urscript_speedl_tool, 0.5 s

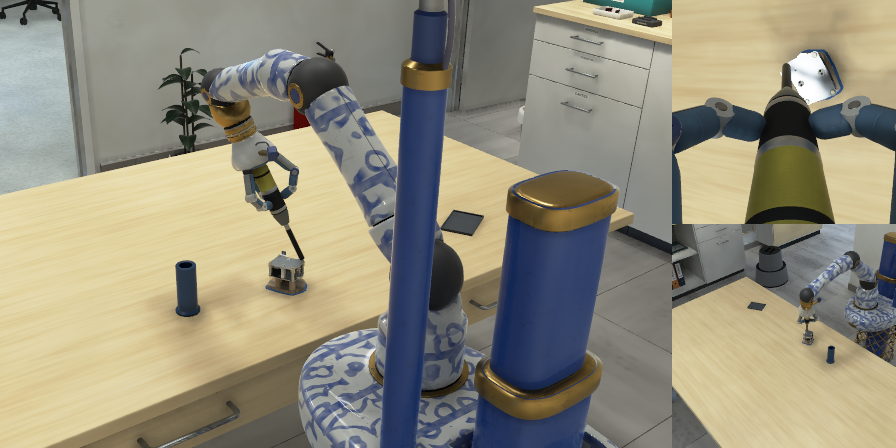R -98 701 1553, 42 91 -4, -91 41 -10, 29, tips 0 -22 132, 22 13 132, -17 10 132. Base. Camera 884, 1 43 90, 100 -3 0

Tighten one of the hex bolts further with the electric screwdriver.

speedl(in_tool([-0.001, -0.013, -0.013, -0.12, 0.01, 0.90]), a=5)
rq_move(230)
set_thumb([0.000, 0.000, 0.000])
set_index([0.000, 0.000, 0.000])
set_middle([0.000, 0.000, 0.000])
set_base([0.000, 0.000, 0.000])
